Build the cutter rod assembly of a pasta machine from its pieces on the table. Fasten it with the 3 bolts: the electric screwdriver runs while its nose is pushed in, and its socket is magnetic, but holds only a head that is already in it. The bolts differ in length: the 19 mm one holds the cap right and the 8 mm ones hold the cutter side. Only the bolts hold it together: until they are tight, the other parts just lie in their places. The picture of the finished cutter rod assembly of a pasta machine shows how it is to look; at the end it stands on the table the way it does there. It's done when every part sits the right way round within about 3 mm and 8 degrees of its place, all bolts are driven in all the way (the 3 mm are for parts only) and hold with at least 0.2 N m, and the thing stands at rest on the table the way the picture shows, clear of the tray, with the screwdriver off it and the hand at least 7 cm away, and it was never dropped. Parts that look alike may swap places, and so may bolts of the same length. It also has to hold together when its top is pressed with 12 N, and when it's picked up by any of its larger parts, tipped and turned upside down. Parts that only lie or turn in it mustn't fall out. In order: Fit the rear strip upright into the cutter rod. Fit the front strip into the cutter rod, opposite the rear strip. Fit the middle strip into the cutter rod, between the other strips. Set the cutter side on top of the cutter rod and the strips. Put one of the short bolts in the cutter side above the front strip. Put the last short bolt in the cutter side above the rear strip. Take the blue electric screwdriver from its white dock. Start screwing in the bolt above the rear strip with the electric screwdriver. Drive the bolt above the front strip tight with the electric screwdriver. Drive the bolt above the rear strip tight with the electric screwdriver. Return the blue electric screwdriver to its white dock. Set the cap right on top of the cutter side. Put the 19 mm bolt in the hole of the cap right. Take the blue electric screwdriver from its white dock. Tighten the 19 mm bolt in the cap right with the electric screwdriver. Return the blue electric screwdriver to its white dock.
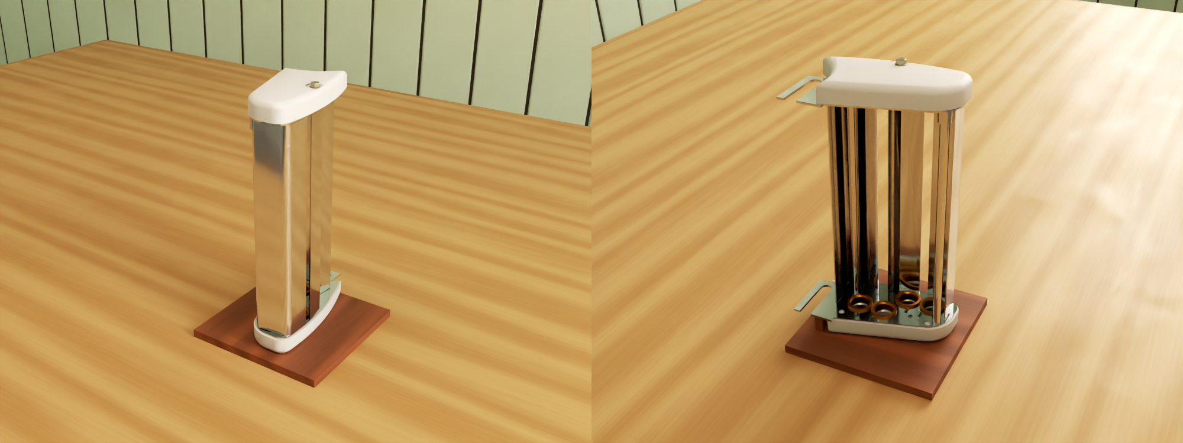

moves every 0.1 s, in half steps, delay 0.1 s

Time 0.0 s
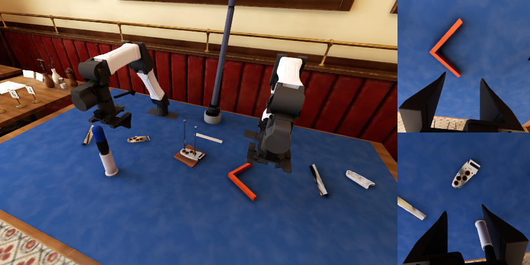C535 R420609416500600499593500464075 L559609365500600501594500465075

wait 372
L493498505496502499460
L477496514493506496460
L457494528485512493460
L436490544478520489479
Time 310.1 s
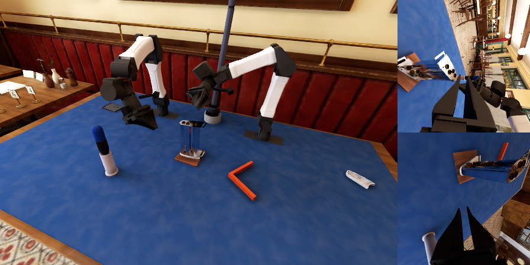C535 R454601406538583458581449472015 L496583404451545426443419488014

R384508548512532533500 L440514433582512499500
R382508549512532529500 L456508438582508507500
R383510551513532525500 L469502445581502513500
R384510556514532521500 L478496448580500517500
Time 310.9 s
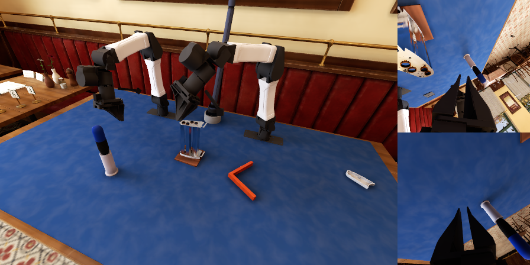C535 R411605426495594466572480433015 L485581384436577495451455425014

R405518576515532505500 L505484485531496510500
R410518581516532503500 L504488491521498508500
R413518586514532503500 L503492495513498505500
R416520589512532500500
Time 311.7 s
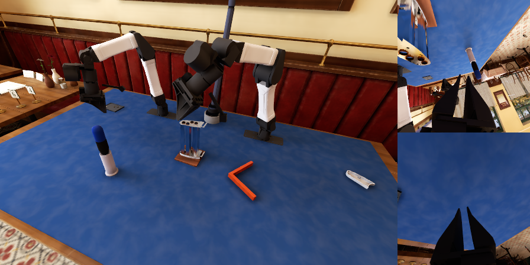C535 R380613458484598486538493408015 L485578381432573506455464418014

R450530612509532494500
R458532614509532494500
R468532616507532493500
R478534618507532493500
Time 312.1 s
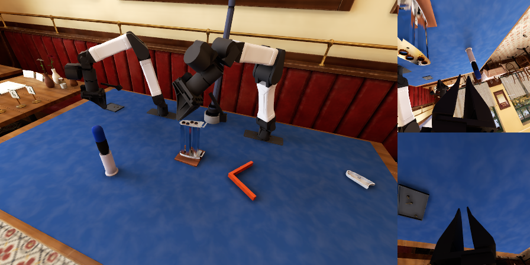C535 R372618479485599494518497402015 L485578381432573506455464418014

R488536618506532493500
R497538616506530493500
R505542613506530493500
R510544608506528491500
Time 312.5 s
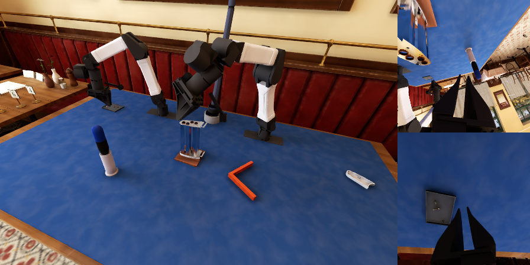C535 R371625500489599500497500400015 L485578381432573506455464418014

R513540586504522493500
R511534564503516495500
R509530545501510496500
R506528530500506498500
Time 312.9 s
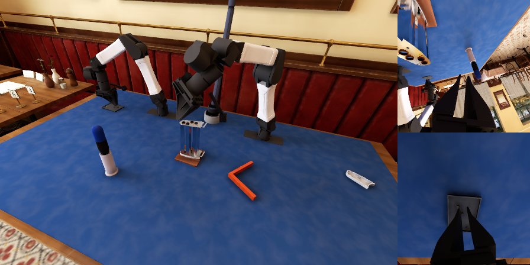C535 R373632513493600503485502401015 L485578381432573506455464418014

R505520517
R502510509502502500500
hold
hold
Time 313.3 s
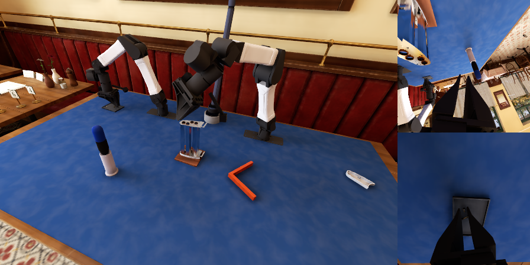C535 R374634515493600503483502401015 L485578381432573506455464418014

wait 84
R498504502500504500500
R496510501500516502500
R494514499497524504500
R494514499497520504500
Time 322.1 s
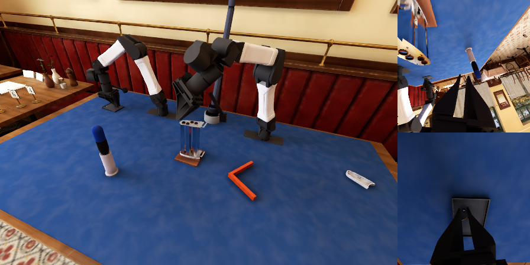C535 R373635515493600503476501403015 L485578381432573506455464418014

hold
hold
R498504500500502500500
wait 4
R498506500
hold
hold
hold
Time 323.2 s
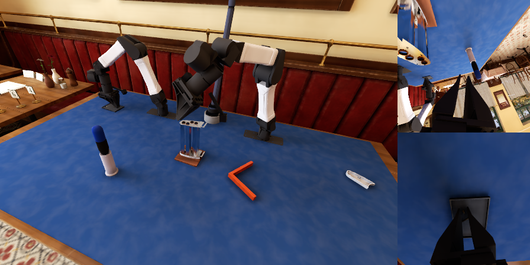C535 R373636515493600503472501404015 L485578381432573506455464418014

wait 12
R498506500500502500495
hold
hold
R496506497498502502497
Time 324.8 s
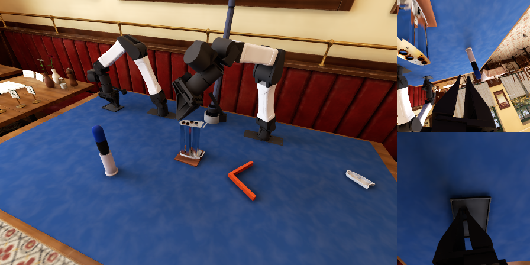C535 R373636516493600504472501404010 L485578381432573506455464418014

hold
R496506497500502502497
hold
R498506498
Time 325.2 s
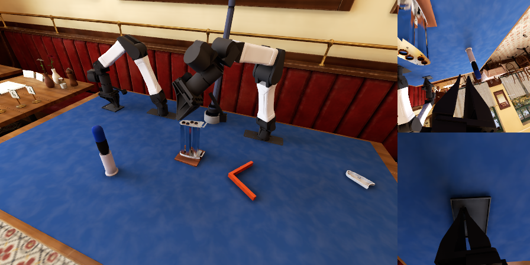C535 R373636515492600504472502404006 L485578381432573506455464418014

R498506498498502500505
hold
hold
hold
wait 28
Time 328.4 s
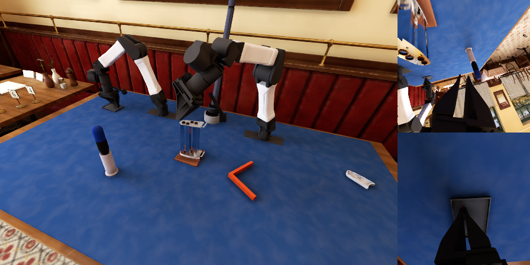C535 R373636516493600504472501404006 L485578381432573506455464418014

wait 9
R498504498500496502500
R498498498502470500500
R500494498504442499500
R500494500505420497500
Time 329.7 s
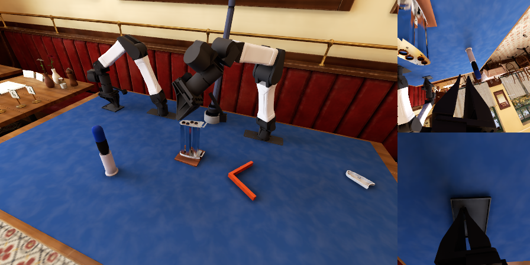C535 R373636515492600504482502402006 L485578381432573506455464418014

R496494499505412497500
R494496499507408497500
R495498497506406499500
R498498498507406497500
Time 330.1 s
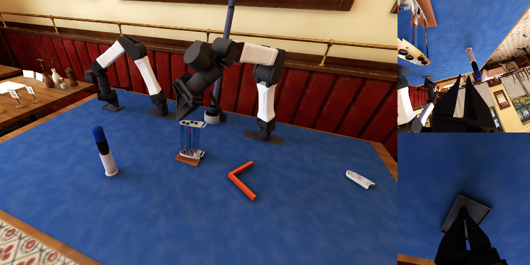C535 R372635515492600503537506407006 L485578381432573506455464418014

R498498498507408497500
R498498500506412499500
R496500499504422499500
R496500499502450500500
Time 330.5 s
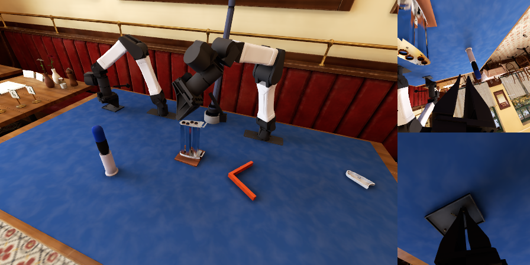C535 R372635515492600503582508443006 L485578381432573506455464418014

R496502497502478500500
R498500498
hold
hold
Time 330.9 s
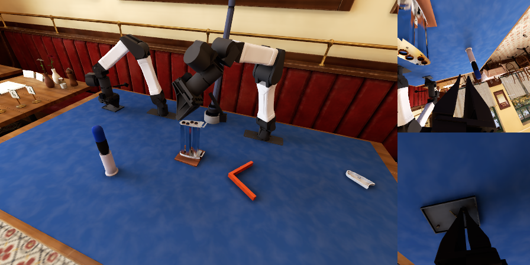C535 R372635515493600503590508456006 L485578381432573506455464418014

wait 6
R498500500500498502514
R498500500500498502506
hold
hold
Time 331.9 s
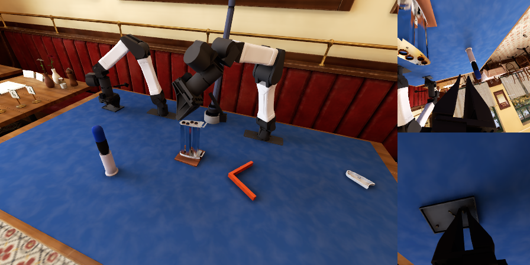C535 R373635515492600502590508456012 L485578381432573506455464418014

hold
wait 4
R496498501500500500503
R502488502500512500500
R512476502500528500500
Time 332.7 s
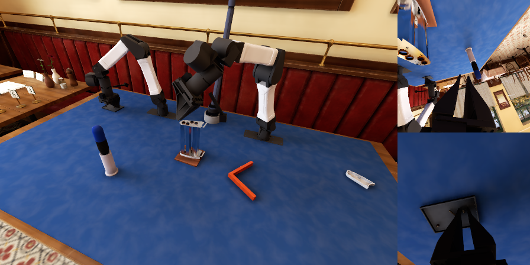C535 R372635515493600502589508454015 L485578381432573506455464418014

R524476501500558500500
R536484501500590502500
R539492498499610504500
R536496493501620504500
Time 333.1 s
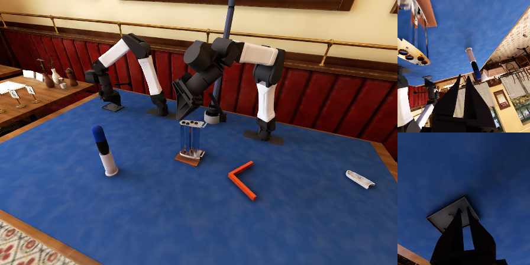C535 R378631515493600505556508418015 L485578381432573506455464418014

R527498487501620506500
R522500484501620506500
R514500482500622508500
R505502485502622511500
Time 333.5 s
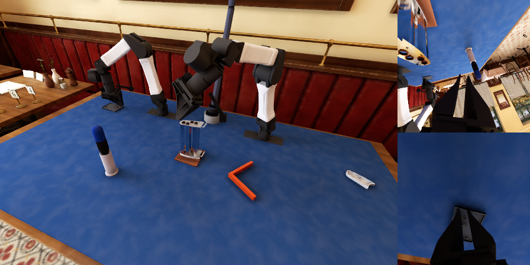C535 R382631512495599510482509402015 L485578381432573506455464418014

R496502489504620511500
R489502494504620511500
R482500498503620513500
R477500503503620515500
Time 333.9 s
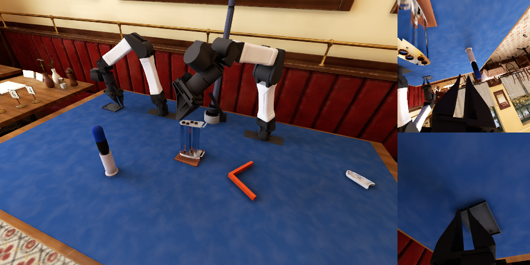C535 R380632510497599515418506443015 L485578381432573506455464418014

R475500513505620517500
R475500521505620517500
R476500526505608515500
R478500528505590515500
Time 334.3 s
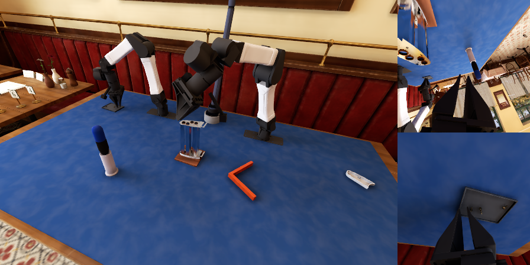C535 R375632513499598519401496514015 L485578381432573506455464418014

R487500522504560511500
R496500511503530505500
hold
R499500504
